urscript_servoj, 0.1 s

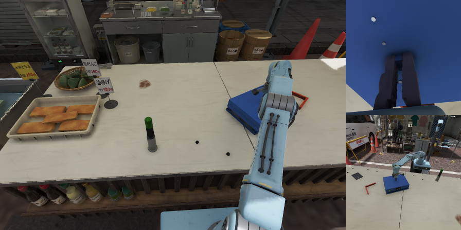R joints 29 72 -7 29 -21 94 4, 685 -364 100, 0 -1 -100, 90 44 0, 8. Torso joints 478. Base. Camera 20 180 706, 69 -4 -72, -6 -100 0
servoj([0.5025, 1.2643, -0.1152, 0.4998, -0.3734, 1.6442, 0.0629])
rq_move(228)
set_torso([0.478])
set_base([0.000, 0.000, 0.0000])

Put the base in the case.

servoj([0.4999, 1.2768, -0.1268, 0.4765, -0.3759, 1.6680, 0.0530])
rq_move(136)
set_base([0.000, 0.000, -0.0001])
